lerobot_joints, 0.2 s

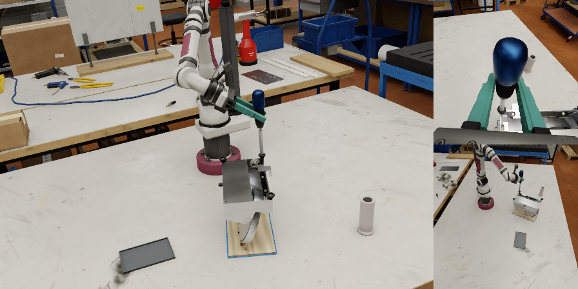R joints 32 3 122 33 91 29, 338 30 319, 37 76 -54, 90 -44 0, 30. Camera 1382 -471 818, -85 29 -45, 37 92 -10
{"j1.pos": 32.1, "j2.pos": 3.3, "j3.pos": 122.3, "j4.pos": 33.3, "j5.pos": 90.8, "j6.pos": 29.1, "grip.pos": 37}

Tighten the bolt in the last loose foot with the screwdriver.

{"j1.pos": 31.9, "j2.pos": 3.4, "j3.pos": 122.3, "j4.pos": 33.1, "j5.pos": 90.6, "j6.pos": 29.5, "grip.pos": 0}
